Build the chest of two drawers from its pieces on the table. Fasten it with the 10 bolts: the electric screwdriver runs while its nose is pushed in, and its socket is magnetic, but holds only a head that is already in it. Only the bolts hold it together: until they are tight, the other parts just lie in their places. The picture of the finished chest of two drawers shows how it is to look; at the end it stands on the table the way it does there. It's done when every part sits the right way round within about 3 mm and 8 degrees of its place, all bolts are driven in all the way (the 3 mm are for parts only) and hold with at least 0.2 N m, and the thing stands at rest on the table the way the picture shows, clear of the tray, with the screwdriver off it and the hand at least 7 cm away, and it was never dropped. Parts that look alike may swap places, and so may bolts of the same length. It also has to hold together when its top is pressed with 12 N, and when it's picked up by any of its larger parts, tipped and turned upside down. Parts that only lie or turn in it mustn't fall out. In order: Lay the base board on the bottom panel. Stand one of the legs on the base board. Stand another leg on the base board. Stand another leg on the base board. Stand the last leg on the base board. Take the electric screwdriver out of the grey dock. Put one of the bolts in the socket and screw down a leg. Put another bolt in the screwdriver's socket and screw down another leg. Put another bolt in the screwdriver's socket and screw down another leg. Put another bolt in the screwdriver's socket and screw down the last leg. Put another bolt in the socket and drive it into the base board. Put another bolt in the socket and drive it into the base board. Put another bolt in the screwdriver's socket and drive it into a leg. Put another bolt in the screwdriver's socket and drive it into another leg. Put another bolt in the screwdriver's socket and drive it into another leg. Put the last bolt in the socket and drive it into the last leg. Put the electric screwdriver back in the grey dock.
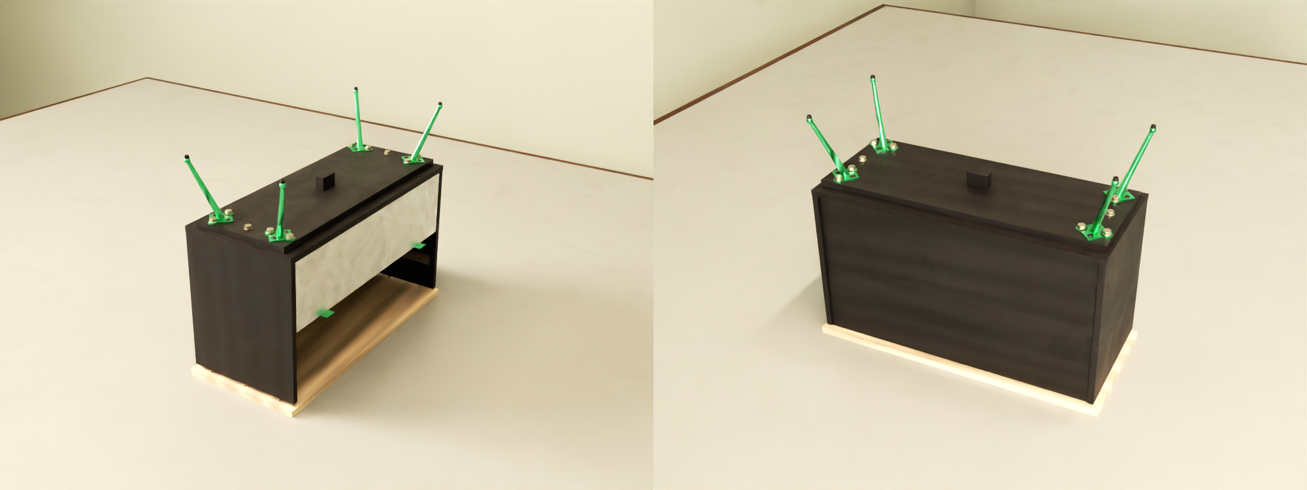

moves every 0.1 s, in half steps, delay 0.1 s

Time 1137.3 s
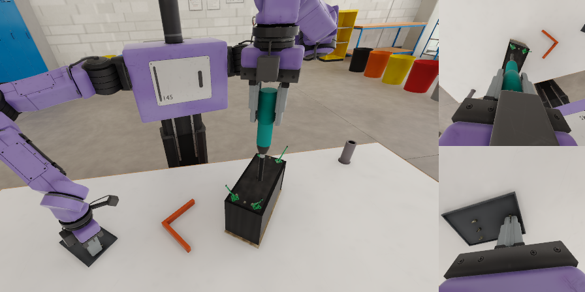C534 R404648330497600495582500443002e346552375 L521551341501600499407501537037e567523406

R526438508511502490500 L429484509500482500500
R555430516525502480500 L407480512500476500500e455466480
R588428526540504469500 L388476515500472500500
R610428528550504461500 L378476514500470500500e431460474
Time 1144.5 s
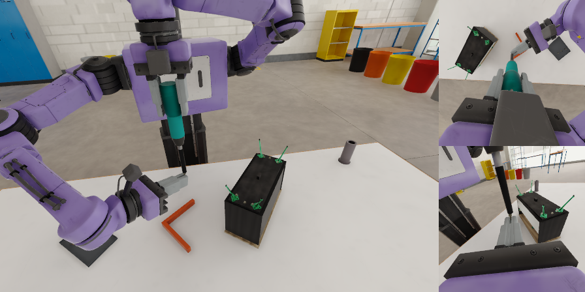C534 R475594347567521571572500431002e372559355 L474548347501600500400501499037e539509397

hold
R501500502
L499500503500496500500
R500498500 L499500503500492500500
R502498499 L499498503500486500500
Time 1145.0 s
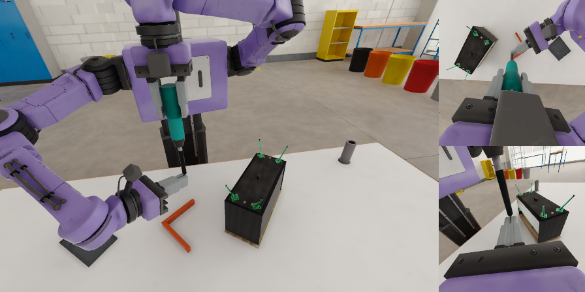C534 R475594347567522571572500431002e372559355 L474549347501600500400501499037e540509397

L500498500498484501500
L501498502500490500500
R500498500 L500498500500504500500e501508497
L500496500501514502500
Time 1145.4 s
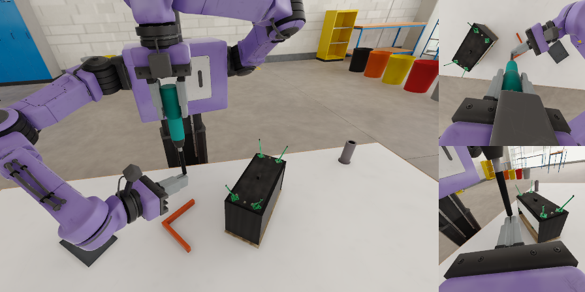C534 R475594346567521571572500431001e372559354 L474550347502600500400502491037e539508398

R500500500 L500496500501522502500
L500496500501524502500
L501496502500522500500
R499500503 L501496502500510500500
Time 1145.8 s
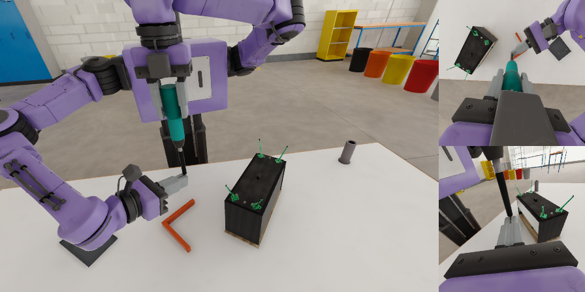C534 R475594346567521571572500431002e372559354 L474550347501600500400501501037e540510397

R498500501 L501496502500496500500
hold
R500500500 L501496502500492500500
hold
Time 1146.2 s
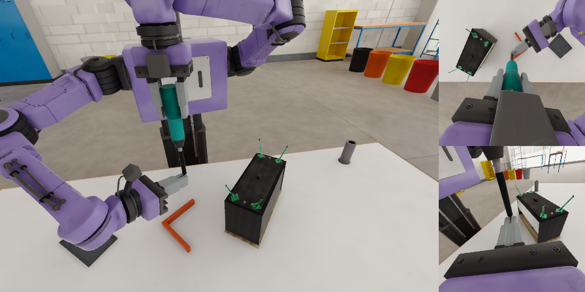C534 R475594346567521571572500431002e372559355 L474549347501600500400501503037e540510397

R500500500500500500500
hold
hold
L500498500
hold
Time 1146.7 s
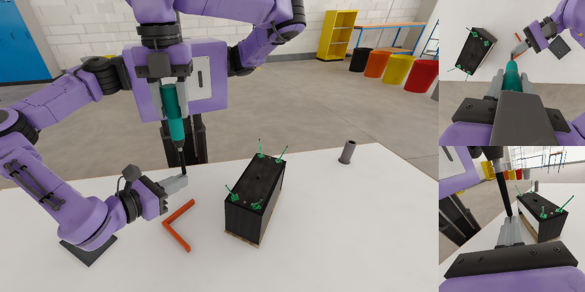C534 R475594346567521571572500431002e372559355 L474549347501600500400501501037e540509397

hold
hold
R501500502
hold
hold
hold
hold
L501496502
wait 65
R500500500500500500514
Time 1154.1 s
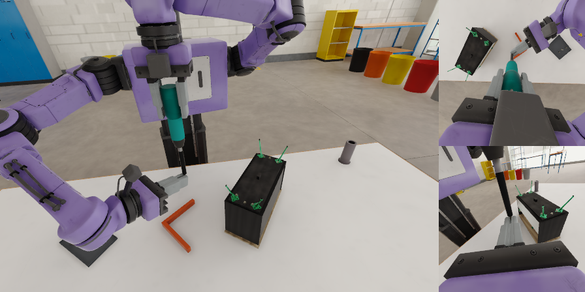C534 R475594346567521571572500431002e372559355 L474550347501600500400501501037e540509397

R500502500500500500510
hold
R490496491
R477490477
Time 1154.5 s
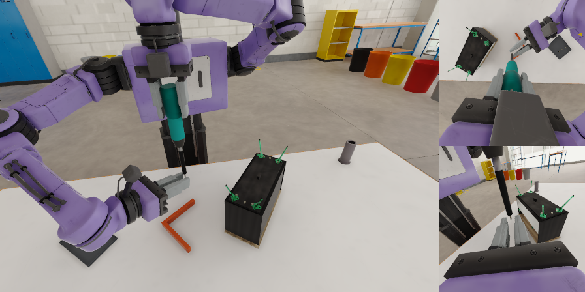C534 R475594346567521571572500431016e372559354 L474549347501600500400501501037e540509397

R473490473490494495500 L512498509
R485494482476482487500 L530500517e536504511
R503500501461468480500 L556502533
R519506517449460476500 L583504547e587508535
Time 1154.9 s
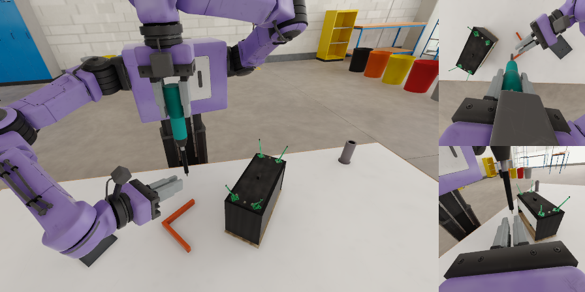C534 R472593343564524573577490437012e374558354 L477550349501600500400501501037e544510398

R527510522444454474500 L604504558
R530510525441452472500e544498482 L615502565e610512563
R530510525440450470500 L620502567
R530512523442450470500 L622502567
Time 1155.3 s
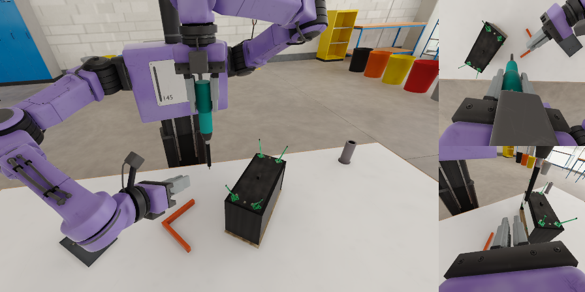C534 R476594346551538577585465461012e379558351 L492551357501600499400501501037e556511404

R531512521444448469500 L622500567e599520586
R531512521446448468500 L622500567
R531510521446446468500e545500488 L622500567
R530510519449444470500 L622500567
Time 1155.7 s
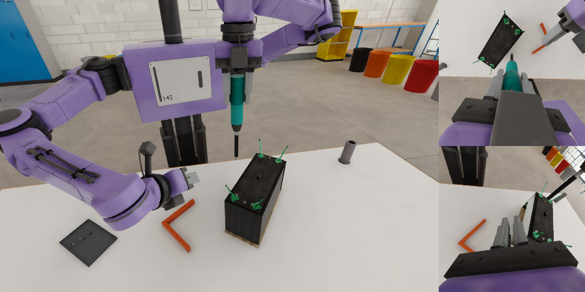C534 R480596350537554576583444499012e386557349 L511551367501600499400501501037e572514417

R530508519451442469500 L618500568
R530508517452442468500 L617500571e563538609
R530508517455440469500 L617502571
R530508517455438469500e543504495 L615504567
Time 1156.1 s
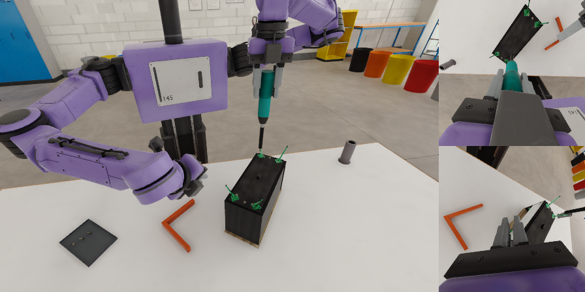C534 R485598353525568569567436539012e393557347 L530552377501600499400501501037e584518434

R530508517456436471500 L599516556
R530508517458436471500 L574536541
R529508515458436473500e540508500 L543552525
R529508515460436472500 L521560512
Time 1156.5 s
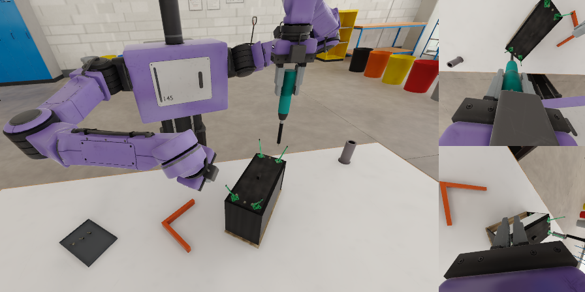C534 R489600356515580558537441572012e400557346 L545555386501600499400501501037e590526449

R529508515461434474500 L508550504
R531508514461434474500
R533506516461432476500e539510503
R533506516461432476500
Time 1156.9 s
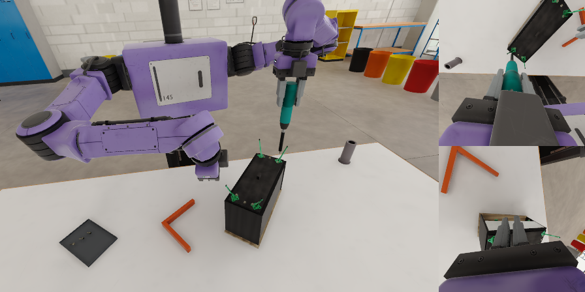C534 R494601358509589544500456590012e406558347 L547563386501600500400501501037e592530453

R533506516462430477500
R533506516460430478500e537518508
R535504515461430480500
R535504515461430480500 L498498501
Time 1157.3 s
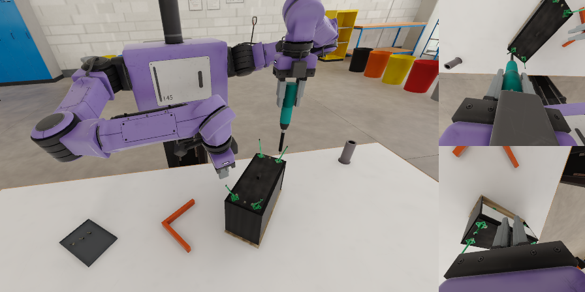C534 R499602360507596527461477589012e412560347 L547563386501600500400501501037e592531453

R535506515462430482500e533522509
R537506514462430484500
R536504512460430484500e530526513
R537502514461430486500
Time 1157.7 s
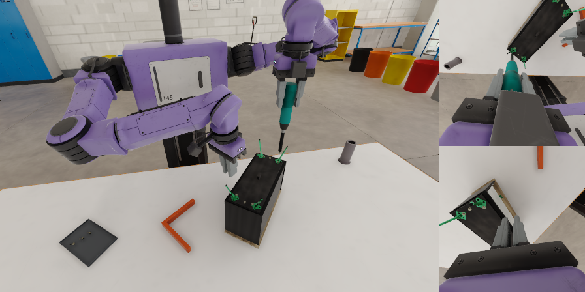C534 R505604362510599508425502567012e418564349 L547563386501600500400501501037e592531453

R537502514459430487500e526526514
R538502516459430487500
R538504516458430490500e523530515
R538502516458430490503
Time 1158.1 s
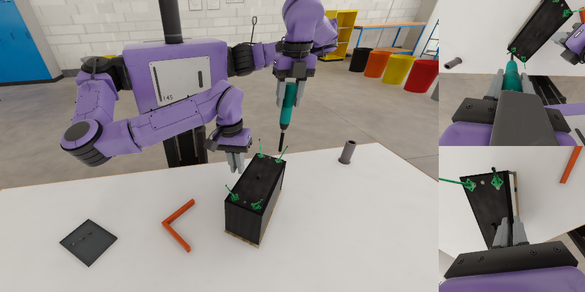C534 R511604364516599493408517537012e421567351 L547563386501600500400501501037e592531453

R538502516457432492500
R538500516455432493495e516524515
R540500517453434494500
R540500517451434494495
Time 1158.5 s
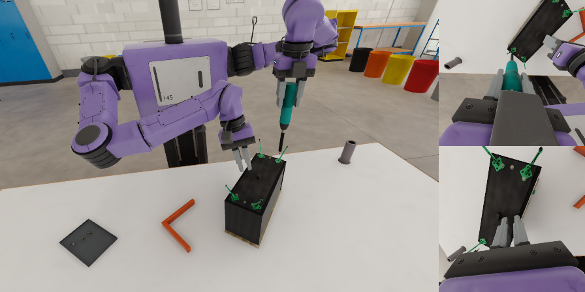C534 R517604366525594478403525496009e425570353 L547563386501600500400501501037e592530453

R542498517451434494500e512514509
R543498519449434495500
R544498520449436495500
R544498520447436496493e507500502
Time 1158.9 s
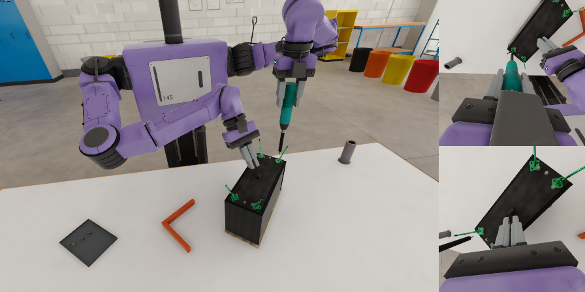C534 R524604368538586466413521456006e427572355 L547563386501600500400501501037e592531453

R541498519449440495500
R538500518454446495500
R533506514463456496500
R526518508473468497500e500500500
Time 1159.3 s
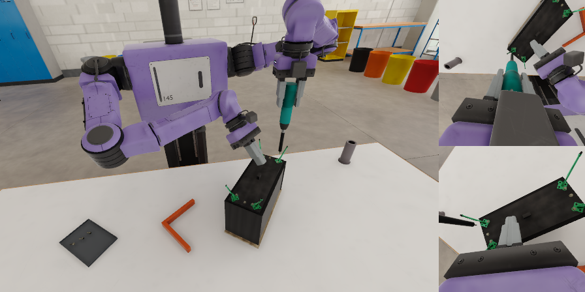C534 R530604371552574458432507427000e428572355 L547563386501600500400501501037e592531453

R519526500
R511532496493490498500
R507526495
hold
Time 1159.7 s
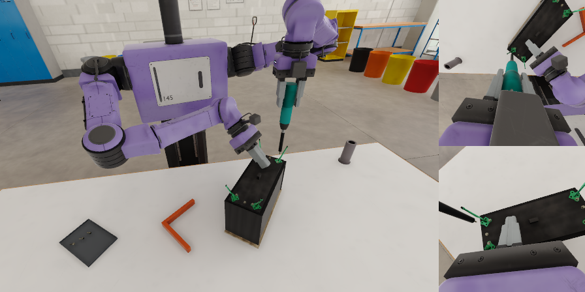C534 R534608371558570458441500420000e428572355 L547563386501600500400501501037e592531453

hold
hold
hold
hold
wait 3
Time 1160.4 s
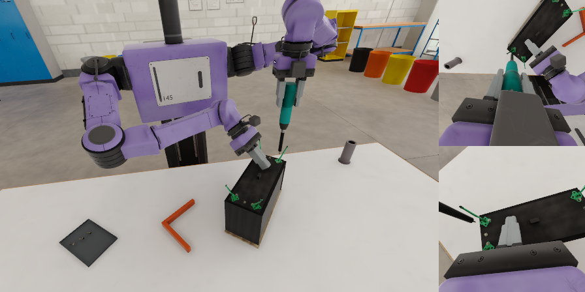C534 R534608371559569458441500419000e428572355 L546563386501600500400501501037e592531453

hold
hold
hold
hold
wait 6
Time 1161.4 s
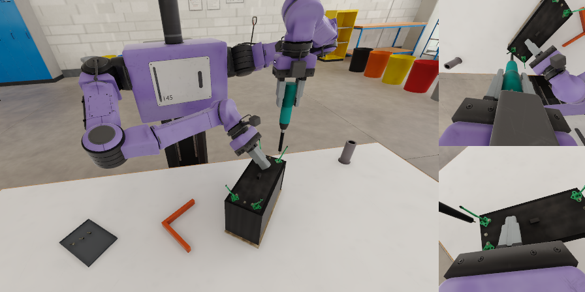C534 R534608371559569458441500419000e428572355 L546563386501600500400501501037e592531453

hold
hold
hold
hold
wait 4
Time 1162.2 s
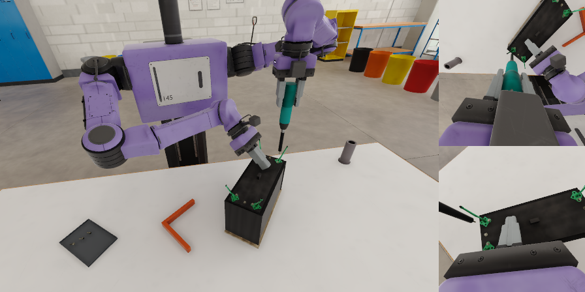C534 R534608371559569458441500419000e428572355 L546563386501600500400501501037e592531453

hold
hold
hold
hold
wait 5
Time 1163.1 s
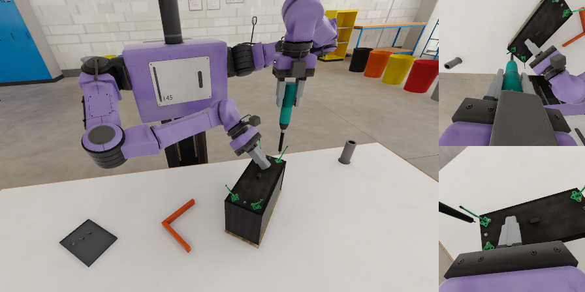C534 R534608371559569458441500419000e428572355 L546563386501600500400501501037e592531453

hold
hold
hold
hold
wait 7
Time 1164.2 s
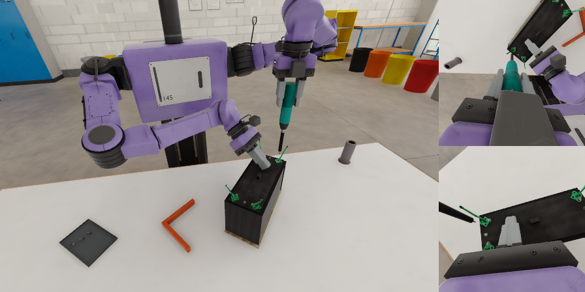C534 R534608371559569458441500419000e428572355 L546563386501600500400501501037e592531453

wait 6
L501502497
L502514495
L503524490
L504528492
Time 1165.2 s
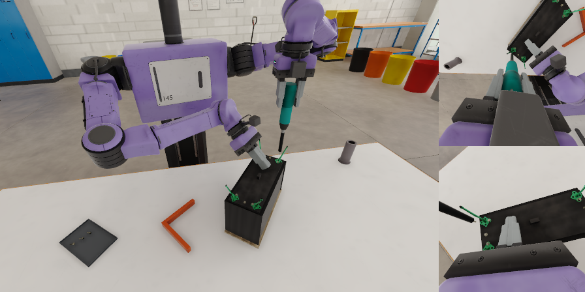C534 R534608371559569458441500419000e428572355 L547563386501600500400501501037e592531452

L502522493
L503514497
L501506497
L502502499
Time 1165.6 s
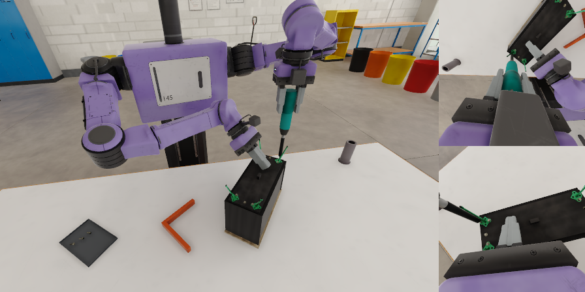C534 R534608371559569458441500419000e428572355 L547567385501600500400501501037e592532452

L501500502
L498500501
L496500499
L499500496
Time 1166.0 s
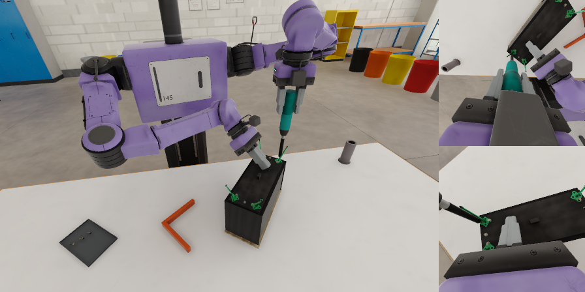C534 R534608371559569458441500419000e428572355 L547568385501600500400501501037e592532453

hold
L502500499
L501500504
L501500502
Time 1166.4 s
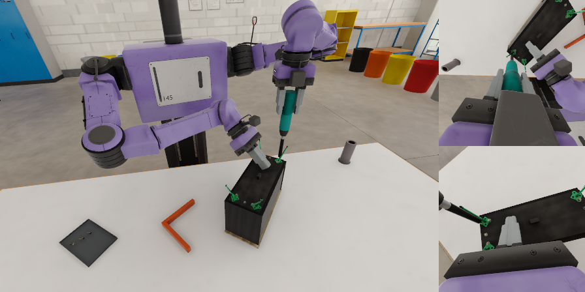C534 R534608371559569458441500419000e428572355 L547568385501600500400501501037e592532452

hold
hold
L499500498
hold
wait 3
